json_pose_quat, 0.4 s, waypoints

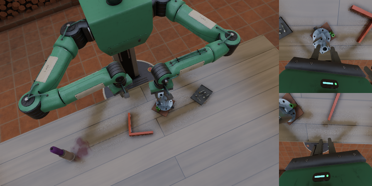R 395 -129 146, 0 0 -100, 21 -98 0, 18. L 477 46 129, 0 0 -100, -18 -98 0, 36. Camera 897 -158 1062, -45 10 -88, 39 92 -9
{"right": {"position": [0.395, -0.129, 0.146], "rotation": [0.001, -0.994, -0.107, 0.002], "gripper": 0.018}, "left": {"position": [0.477, 0.046, 0.129], "rotation": [0.002, 0.996, -0.093, -0.002], "gripper": 0.036}}

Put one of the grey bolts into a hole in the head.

{"right": {"position": [0.394, -0.129, 0.146], "rotation": [0.000, -0.994, -0.107, 0.002]}, "left": {"position": [0.493, 0.114, 0.161], "rotation": [-0.033, 0.980, -0.198, -0.016], "gripper": 0.009}}
